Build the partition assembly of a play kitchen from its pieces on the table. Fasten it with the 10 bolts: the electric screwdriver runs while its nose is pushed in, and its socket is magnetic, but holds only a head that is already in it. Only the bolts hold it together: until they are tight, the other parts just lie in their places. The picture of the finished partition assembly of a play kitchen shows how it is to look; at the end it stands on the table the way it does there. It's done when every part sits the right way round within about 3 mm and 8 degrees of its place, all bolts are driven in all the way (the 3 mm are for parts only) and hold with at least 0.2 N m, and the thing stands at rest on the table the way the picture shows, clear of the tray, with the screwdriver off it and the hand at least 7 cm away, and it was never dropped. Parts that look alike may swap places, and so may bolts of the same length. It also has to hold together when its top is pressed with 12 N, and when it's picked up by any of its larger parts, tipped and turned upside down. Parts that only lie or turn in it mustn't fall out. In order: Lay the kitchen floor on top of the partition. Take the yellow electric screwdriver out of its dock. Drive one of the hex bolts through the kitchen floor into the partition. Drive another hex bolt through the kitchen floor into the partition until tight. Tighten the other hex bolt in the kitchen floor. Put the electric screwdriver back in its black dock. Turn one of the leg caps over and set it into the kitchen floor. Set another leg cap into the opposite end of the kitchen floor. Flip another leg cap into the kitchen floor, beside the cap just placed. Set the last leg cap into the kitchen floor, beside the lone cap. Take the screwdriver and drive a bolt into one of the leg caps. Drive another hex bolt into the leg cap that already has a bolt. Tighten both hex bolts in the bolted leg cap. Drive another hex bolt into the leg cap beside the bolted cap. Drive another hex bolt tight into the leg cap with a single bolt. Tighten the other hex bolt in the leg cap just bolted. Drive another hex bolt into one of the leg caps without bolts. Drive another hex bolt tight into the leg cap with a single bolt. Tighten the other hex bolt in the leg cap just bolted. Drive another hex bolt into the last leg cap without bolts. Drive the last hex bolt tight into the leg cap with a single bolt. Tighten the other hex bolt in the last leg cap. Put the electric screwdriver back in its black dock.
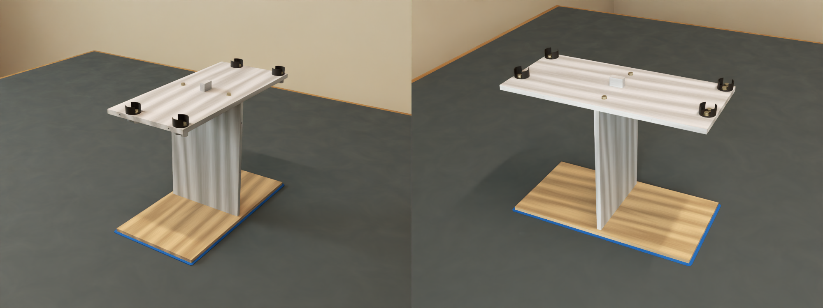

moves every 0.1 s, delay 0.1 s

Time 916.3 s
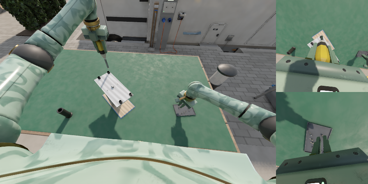C557 R577660324500600501448499585009e614581266 L446585375501600503600499491033e415550313 E505557

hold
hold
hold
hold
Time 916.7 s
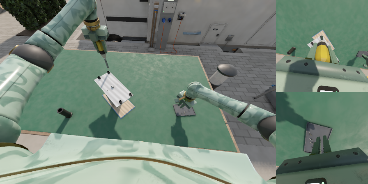C557 R577661324500600501448499585009e614581266 L447585375502600503600499491033e415550313 E505557

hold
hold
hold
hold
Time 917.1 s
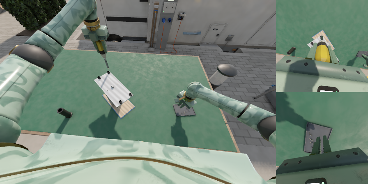C557 R577661324500600501448499585009e614581266 L447585375502600503600499491033e415550313 E505557

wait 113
R501500499
R504499498 L501501497
R509498496500502500500 L501504495
R517496494500504500500 L501507492
R525496492500505500500 L501508491
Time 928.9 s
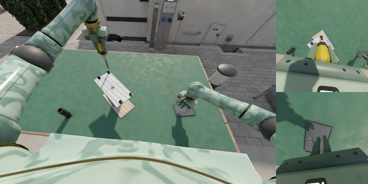C557 R580660323500600501449499586009e616580264 L447586374501600503600499491033e413552312 E505557

R530496491500506500500 L501507493
R531497491500506500500 L501504497
R527498493500505500500 L501502499
R520501495500504500500 L501501499
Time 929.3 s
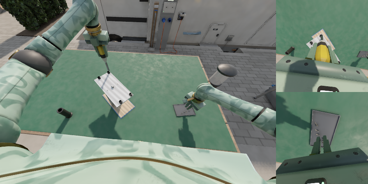C557 R590659320500600501456499590009e620577260 L447589372501600503600499491033e412554312 E505557

R512503497
R505504498 L499499499
hold
hold
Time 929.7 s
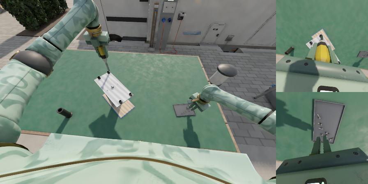C557 R596660319500600501459499591009e622576257 L447590372502600503600499491033e412554312 E505557

L500499500
L501499500
hold
L501499499
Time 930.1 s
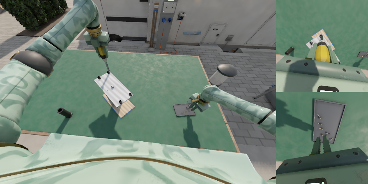C557 R596660319500600501459499591009e622576257 L447590372501600503600499491033e413554312 E505557

hold
hold
L500500499
L499500499
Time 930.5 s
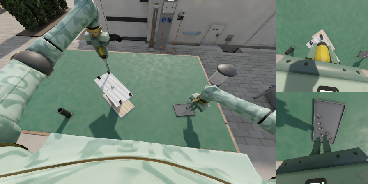C557 R596660319500600501459499591009e622576258 L448590372501600503600499491033e412554312 E505557

hold
hold
hold
hold
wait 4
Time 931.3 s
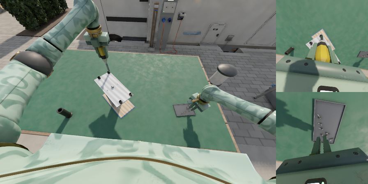C557 R596660319500600501459499591009e622576258 L447590372502600503600499491033e412555312 E505557

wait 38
R500500500500500500490
R501504501
R503509502 L500499500
R503514502 L500500499
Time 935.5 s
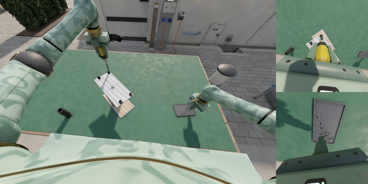C557 R597662319500600501459499591000e621577258 L447590372502600503600499491033e412555312 E505557

R503515503 L500501499
R502512501 L499501499
R500507500 L499500500
R500504499 L499499500
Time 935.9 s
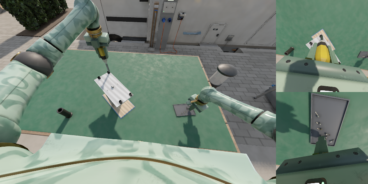C557 R597667320500600501459499591000e619579259 L447591372502600503600499491033e412555311 E505557

R500503499 L500498500
R500502499
R500501498 L501499500
R499500496
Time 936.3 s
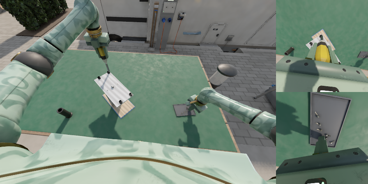C557 R597668320500600501459499591000e619580259 L447591372502600503600499491033e412555312 E505557

R499500493 L500500499
R499500492
R499499493
R499497496 L500499499
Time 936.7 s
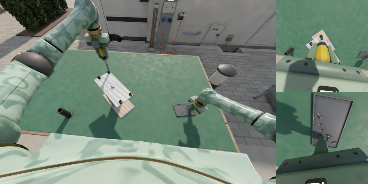C557 R597668318500600501459499591000e620579257 L447592372502600503600499491033e412555311 E505557

R499494498500500500514
R498488499500500500510 L500500499
R497483500 L500500500
R497483501
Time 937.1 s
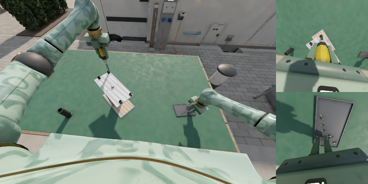C557 R596665317500600501459499591014e622577257 L447592372501600503600499491033e412555311 E505557

R497487500 L500501500
R498492499
hold
hold
